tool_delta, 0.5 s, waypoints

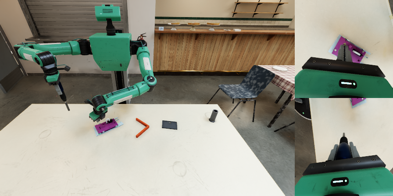R -547 450 728, 3 100 1, 37 0 -93, 37. L -336 658 686, -30 91 27, 57 -5 82, 3. Base. Camera 1510, 1 56 83, 100 -1 0

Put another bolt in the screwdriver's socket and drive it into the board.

R599547498500500500463 L490500488500539517498 B500500500
